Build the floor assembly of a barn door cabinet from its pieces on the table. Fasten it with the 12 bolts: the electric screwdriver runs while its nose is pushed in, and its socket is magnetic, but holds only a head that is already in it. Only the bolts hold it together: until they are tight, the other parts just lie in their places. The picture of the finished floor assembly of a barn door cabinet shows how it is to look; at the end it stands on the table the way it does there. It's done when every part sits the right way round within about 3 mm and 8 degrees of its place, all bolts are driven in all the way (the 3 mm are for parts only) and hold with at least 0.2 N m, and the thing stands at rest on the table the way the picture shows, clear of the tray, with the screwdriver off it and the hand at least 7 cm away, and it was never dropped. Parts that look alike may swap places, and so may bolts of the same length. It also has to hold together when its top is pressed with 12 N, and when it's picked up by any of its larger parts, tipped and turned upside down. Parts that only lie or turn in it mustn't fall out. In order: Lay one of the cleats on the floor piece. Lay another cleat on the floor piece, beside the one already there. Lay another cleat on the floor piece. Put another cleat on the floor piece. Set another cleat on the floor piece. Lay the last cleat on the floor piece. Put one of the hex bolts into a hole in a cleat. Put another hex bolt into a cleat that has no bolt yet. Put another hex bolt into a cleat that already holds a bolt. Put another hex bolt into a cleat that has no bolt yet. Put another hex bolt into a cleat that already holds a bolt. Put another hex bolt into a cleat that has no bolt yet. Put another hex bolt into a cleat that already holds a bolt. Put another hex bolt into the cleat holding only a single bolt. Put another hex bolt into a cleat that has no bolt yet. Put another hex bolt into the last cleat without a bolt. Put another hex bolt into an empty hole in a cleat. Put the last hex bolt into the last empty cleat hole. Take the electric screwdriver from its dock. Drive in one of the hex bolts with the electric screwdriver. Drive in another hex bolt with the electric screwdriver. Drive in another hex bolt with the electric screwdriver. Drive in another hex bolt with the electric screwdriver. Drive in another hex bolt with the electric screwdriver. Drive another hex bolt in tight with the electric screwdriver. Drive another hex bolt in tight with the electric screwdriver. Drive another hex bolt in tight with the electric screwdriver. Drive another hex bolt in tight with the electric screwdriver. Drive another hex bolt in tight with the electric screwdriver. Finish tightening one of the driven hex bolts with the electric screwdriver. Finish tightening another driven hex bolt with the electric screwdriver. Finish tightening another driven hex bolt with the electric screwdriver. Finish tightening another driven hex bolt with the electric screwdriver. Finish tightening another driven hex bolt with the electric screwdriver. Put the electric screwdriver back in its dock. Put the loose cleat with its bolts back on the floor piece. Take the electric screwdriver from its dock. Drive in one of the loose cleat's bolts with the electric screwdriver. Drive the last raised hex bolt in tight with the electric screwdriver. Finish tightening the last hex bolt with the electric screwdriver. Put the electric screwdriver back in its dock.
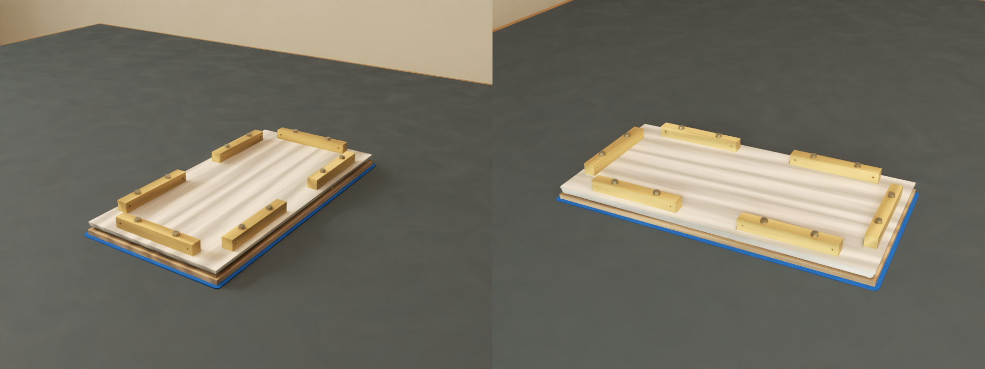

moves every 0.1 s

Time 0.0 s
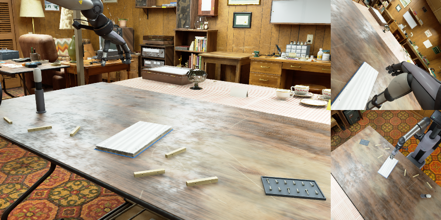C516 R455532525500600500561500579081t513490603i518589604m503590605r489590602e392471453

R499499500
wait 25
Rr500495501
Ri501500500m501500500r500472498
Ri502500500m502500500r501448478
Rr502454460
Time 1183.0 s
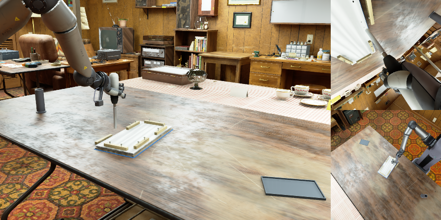C516 R466560534592519535460537584000t531555586i517530560m504529562r492528560e421482456

R503497509
R507496519m500507479e504504512
R512496528
R515497535
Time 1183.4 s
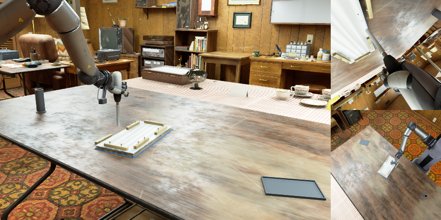C516 R468559539592519535460537584000t531555586i517530560m504529562r492528560e422483460

R517497539
R517498541
R516499540
R513500534m501507479
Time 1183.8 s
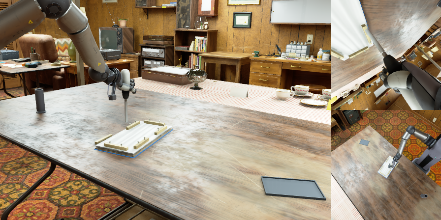C516 R474559551592519535460538584000t531555585i517530560m504529562r492528560e424484471

R509501527
R505500517
hold
hold
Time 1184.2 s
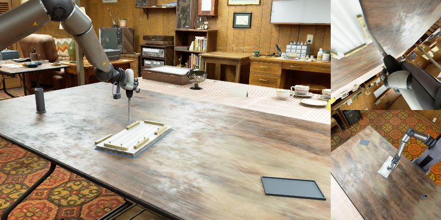C516 R477560558592520535460537584000t531555585i517530560m505529562r492528560e424486477

hold
hold
hold
hold
Rm500507479
hold
hold
hold
Ri499507484
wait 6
Rr499506478
hold
hold
hold
Ri500507484r500506478
hold
hold
hold
Rr501506478
hold
hold
hold
hold
hold
R499499500
R499502500
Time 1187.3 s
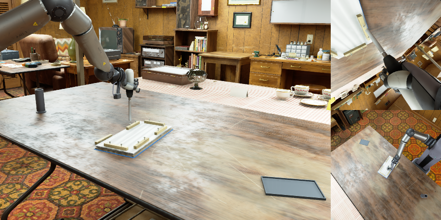C516 R477560558592519535460537584000t531555585i516530560m505529562r492528560e424487477

R499504500
R499505500
R499504500r500506478
R499504500
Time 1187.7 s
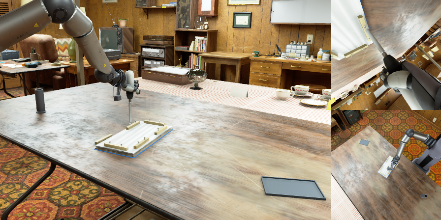C516 R477562558592519535460537584000t531555585i516530560m505529562r492528560e425488478

hold
R499501500
R499499500499500500500
hold
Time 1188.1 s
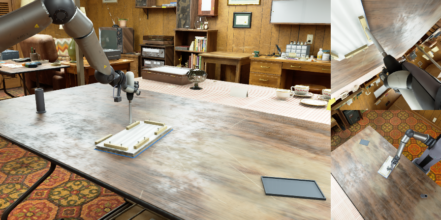C516 R477563558592520535460538584000t531555585i516530560m505529562r492528560e425488478

hold
hold
hold
R498499500
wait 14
R498499500
R498500500
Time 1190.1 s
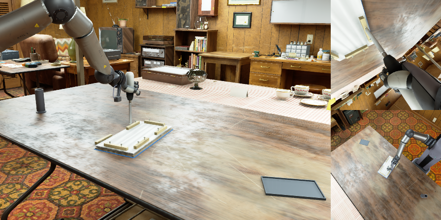C516 R477563558592520535460538583000t531555585i516530560m505529562r492528560e425488479

R498500499
R498500499e503504496
R499501499
hold
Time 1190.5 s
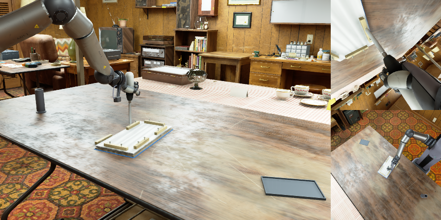C516 R477563558592520535460538583000t531555585i516530560m505529562r492528560e425489478

hold
hold
R500501501
hold
hold
R499501500
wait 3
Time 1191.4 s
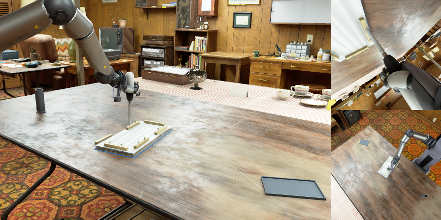C516 R477563558591520535460538583000t531555585i516530560m505529562r492528560e426489478

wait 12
Ri501507484
hold
hold
Ri500507484
hold
hold
hold
hold
hold
hold
hold
hold
hold
R499502500
hold
R499503500
R500504501
hold
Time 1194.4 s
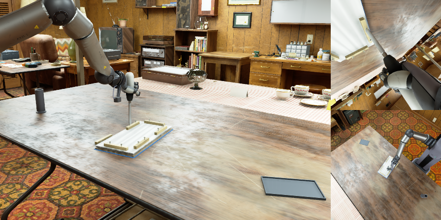C516 R477563558591520535460538583000t531555585i517530560m505529562r492528560e426489478

R500504500
R499504500
hold
Ri499507484
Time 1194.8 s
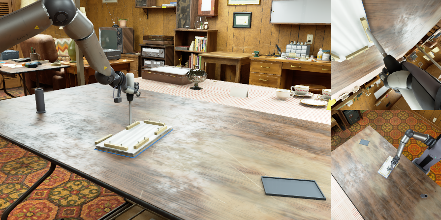C516 R477564558591520535460538583000t531555585i517530560m505529562r492528560e426490478

hold
hold
hold
hold
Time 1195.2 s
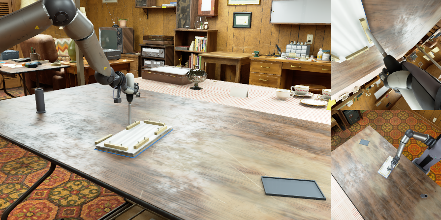C516 R477564558591521535460538583000t531555585i516530560m505529562r492528560e426490478

hold
Ri500507484
hold
hold
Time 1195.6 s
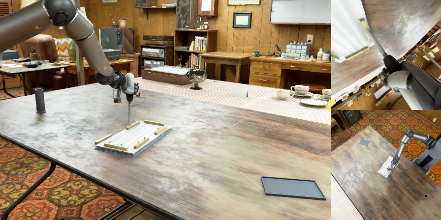C516 R477564558591521535460538583000t531555585i516530560m505529562r492528560e426490478

hold
hold
R500503500
R500504500
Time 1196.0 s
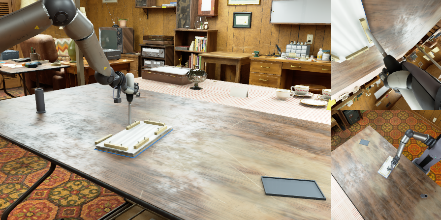C516 R477564558591521535460538583000t531555585i516530560m505529562r492528560e426490478

hold
hold
hold
hold
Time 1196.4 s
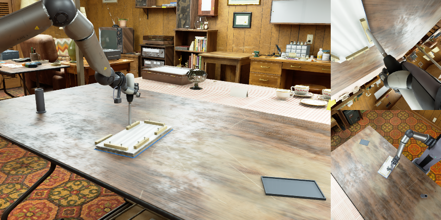C516 R477564558591521535460538583000t531555585i516530560m505529562r492528560e426490478

hold
hold
hold
hold
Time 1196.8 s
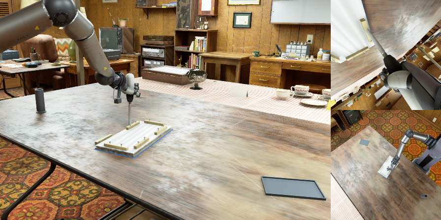C516 R477564558591521535459538583000t531555585i516530560m505529562r492528560e426490478

hold
hold
hold
hold
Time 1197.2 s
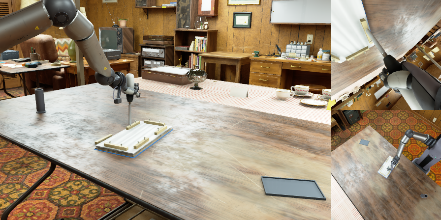C516 R477565558591521535460538583000t531555585i516530560m505529562r492528560e426490478

hold
R499503500
hold
R498504500
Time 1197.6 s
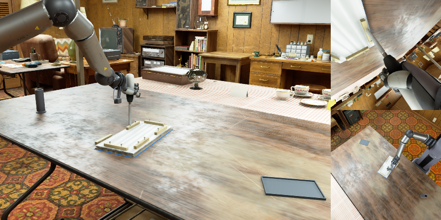C516 R477565558591521535460538583000t531555585i516530560m505529562r492528560e426490478

hold
hold
hold
hold
